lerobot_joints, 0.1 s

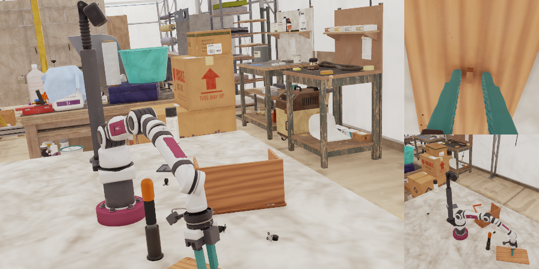R joints 75 68 51 -14 63 -38, 164 -555 27, 8 -11 -99, 82 58 0, 27. Camera -60 -1504 608, 23 95 -22, 96 -25 -8
{"j1.pos": 74.6, "j2.pos": 67.6, "j3.pos": 51.3, "j4.pos": -13.5, "j5.pos": 62.9, "j6.pos": -38.3, "grip.pos": 33}

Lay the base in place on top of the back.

{"j1.pos": 74.6, "j2.pos": 68.0, "j3.pos": 51.3, "j4.pos": -13.4, "j5.pos": 62.4, "j6.pos": -38.1, "grip.pos": 33}
